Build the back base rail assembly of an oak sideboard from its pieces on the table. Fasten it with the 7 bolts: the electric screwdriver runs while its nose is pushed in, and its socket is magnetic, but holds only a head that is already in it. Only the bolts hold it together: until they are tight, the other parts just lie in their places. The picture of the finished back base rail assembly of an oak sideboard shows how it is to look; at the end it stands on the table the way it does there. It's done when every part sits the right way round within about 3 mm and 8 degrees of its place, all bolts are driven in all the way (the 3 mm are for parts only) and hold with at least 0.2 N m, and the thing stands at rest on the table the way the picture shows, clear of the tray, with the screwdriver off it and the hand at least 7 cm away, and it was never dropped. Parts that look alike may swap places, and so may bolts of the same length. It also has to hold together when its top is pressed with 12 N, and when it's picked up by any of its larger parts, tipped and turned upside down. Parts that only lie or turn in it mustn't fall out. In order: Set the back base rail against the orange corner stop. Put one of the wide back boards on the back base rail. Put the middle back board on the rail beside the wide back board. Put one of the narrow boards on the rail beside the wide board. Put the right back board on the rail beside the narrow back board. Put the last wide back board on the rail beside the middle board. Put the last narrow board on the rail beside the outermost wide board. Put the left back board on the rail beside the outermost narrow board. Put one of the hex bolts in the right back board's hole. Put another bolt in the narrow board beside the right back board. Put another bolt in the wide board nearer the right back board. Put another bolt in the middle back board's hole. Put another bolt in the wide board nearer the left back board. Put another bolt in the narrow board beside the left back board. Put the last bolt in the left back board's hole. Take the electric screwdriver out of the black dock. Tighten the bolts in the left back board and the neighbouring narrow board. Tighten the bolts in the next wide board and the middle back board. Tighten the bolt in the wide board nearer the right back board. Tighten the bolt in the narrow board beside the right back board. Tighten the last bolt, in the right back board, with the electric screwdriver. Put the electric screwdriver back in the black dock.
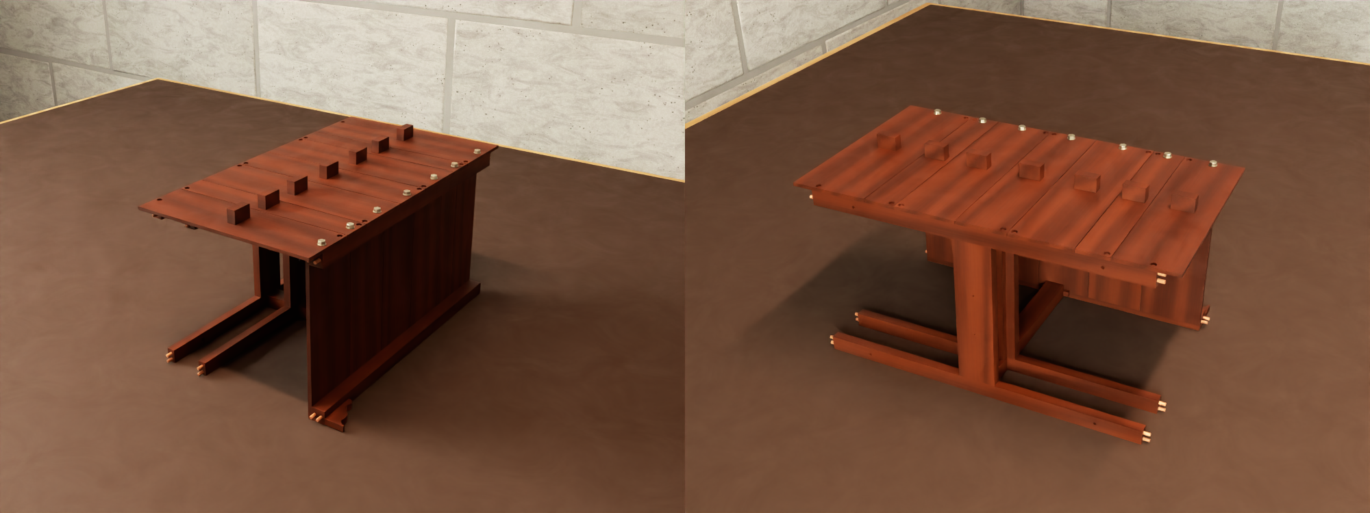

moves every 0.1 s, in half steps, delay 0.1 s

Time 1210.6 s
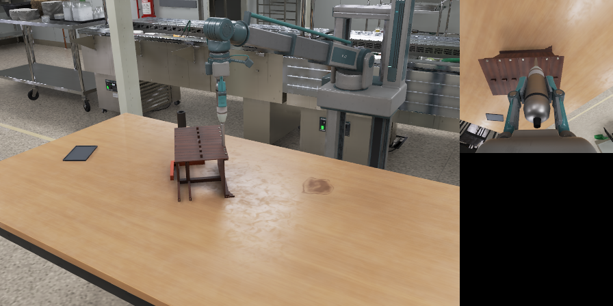C523 R493611613501600500514500401034e507561631

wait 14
R503510497499500502500
R512504495502500507500
R524502489505500516500
R541504483510500528500
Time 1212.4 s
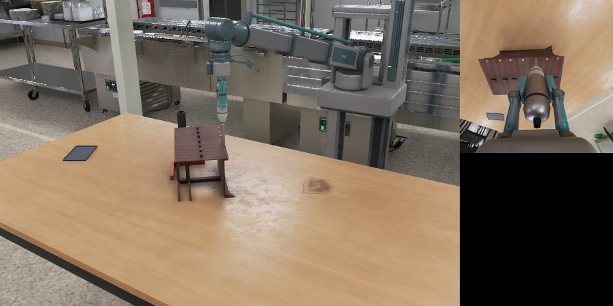C523 R494611612499600501514501401034e508561631

R553510478514500538500
R560516474516500543500
R560518474516500543500
R556520473515500540500
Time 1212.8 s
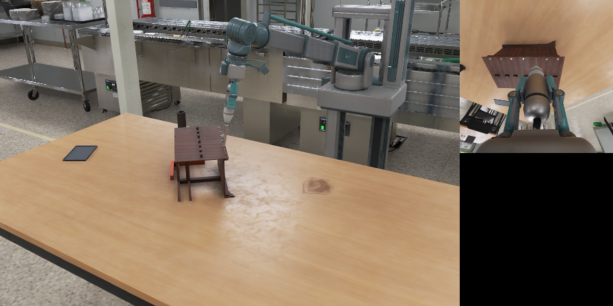C523 R501611609480598508513511401034e524562626

R546516479513500533500
R529508486508500521500
R510496495500500506500
R490484505494500492500
